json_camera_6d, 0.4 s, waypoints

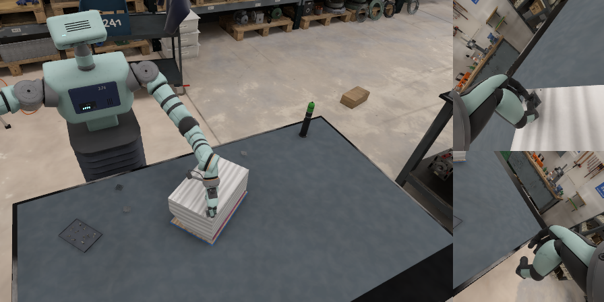R -761 258 948, -5 72 69, 71 51 -48, 12, tips 15 22 91, 14 57 91, 5 37 63. L -60 237 1185, -5 73 68, -26 -67 69, 0, tips 15 -30 89, 16 -48 90, 6 -37 53. Base. Camera 1151, 5 -72 -69
{"right": {"position": [-0.761, 0.258, 0.948], "rotation": [0.698, -0.470, 0.541, 0.714, 0.512, -0.477], "gripper": 0.012, "thumb": [0.015, 0.022, 0.091], "index": [0.014, 0.057, 0.091], "middle": [0.005, 0.037, 0.063]}, "left": {"position": [-0.060, 0.237, 1.185], "rotation": [-0.963, 0.145, -0.226, -0.264, -0.671, 0.693], "gripper": 0.000, "thumb": [0.015, -0.030, 0.089], "index": [0.016, -0.048, 0.090], "middle": [0.006, -0.037, 0.053]}, "base": [0.000, 0.000, 0.000]}

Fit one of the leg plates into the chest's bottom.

{"right": {"position": [-0.761, 0.258, 0.948], "rotation": [0.698, -0.470, 0.540, 0.714, 0.512, -0.477], "gripper": 0.012, "thumb": [0.015, 0.023, 0.091], "index": [0.015, 0.057, 0.091], "middle": [0.005, 0.037, 0.063]}, "left": {"position": [-0.061, 0.239, 1.183], "rotation": [-0.956, 0.163, -0.243, -0.289, -0.668, 0.686], "gripper": 0.001, "thumb": [0.014, -0.029, 0.090], "index": [0.016, -0.049, 0.091], "middle": [0.006, -0.037, 0.057]}, "base": [0.000, 0.000, 0.000]}
